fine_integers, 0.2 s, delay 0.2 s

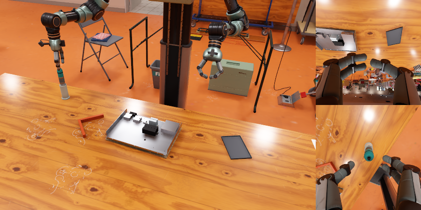R 480 -495 219, 1 -3 -100, -87 -50 0, 65, tips 0 -41 145, 12 41 146, -12 40 146. L 422 300 252, 57 1 -82, 0 100 1, 7, tips 0 12 129, 12 -11 131, -12 -11 131. Base. Camera 1500 409 827, -78 -26 -57, -32 95 2
47957,-49524,21861,27072,-15640,392,6498,0,-4145,14522,1152,4087,14627,-1152,4040,14647,42183,29987,25157,58,25356,132,653,0,1240,12923,1151,-1107,13096,-1151,-1137,13053,0,0,0

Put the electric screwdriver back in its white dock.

47932,-49502,23948,27089,-15656,300,6533,0,-4208,14496,1152,4122,14630,-1151,4054,14631,42200,29977,25158,47,25356,111,682,0,1225,12933,1152,-1119,13090,-1151,-1119,13056,-1,9,-2
